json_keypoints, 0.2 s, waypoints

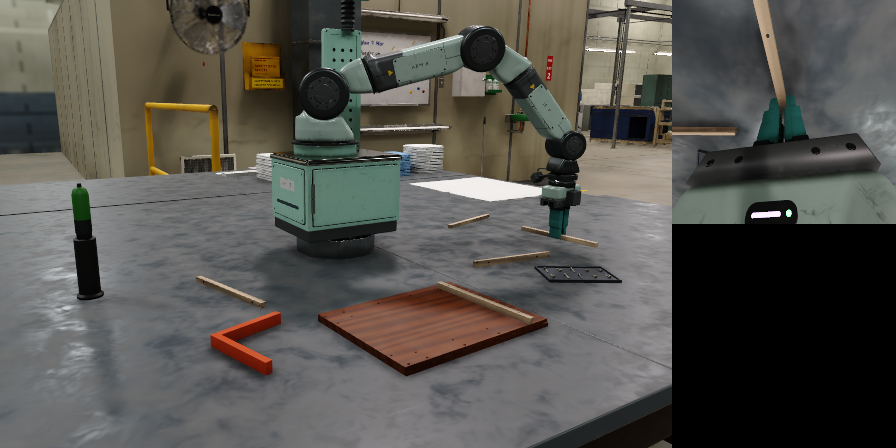R 264 499 37, 0 1 -100, -7 100 1, 9. Camera 1164 -663 371, -85 48 -22, 50 87 0
{"arm": {"points": [264.3, 498.2, 157.4, 265.3, 484.7, 37.2, 263.4, 514.0, 37.5]}}

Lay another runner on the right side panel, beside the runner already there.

{"arm": {"points": [280.7, 460.4, 184.4, 281.3, 451.1, 64.3, 280.0, 471.6, 64.4]}}
